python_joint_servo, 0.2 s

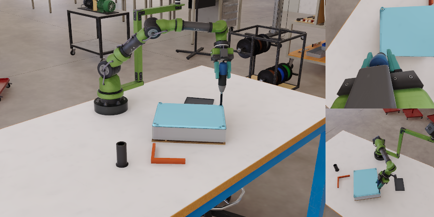R joints -19 43 41 61 -87 105 63, 482 268 227, 35 -30 -89, -64 -77 0, 41. Camera 1523 -1155 803, -65 65 -39, 71 71 0
arm.servo_j([-0.323, 0.759, 0.715, 1.062, -1.525, 1.835, 1.093])
arm.gripper.move(0.041)

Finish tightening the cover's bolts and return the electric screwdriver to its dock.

arm.servo_j([-0.321, 0.767, 0.715, 1.067, -1.521, 1.831, 1.104])
arm.gripper.move(0.001)
